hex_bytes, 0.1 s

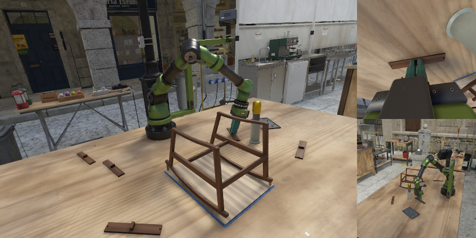R 241 393 834, -24 97 0, 2 0 -100, 7. Camera 416, -3 35 94, 100 9 0

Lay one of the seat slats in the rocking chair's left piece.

7DD80A7947F67F17F4FFF
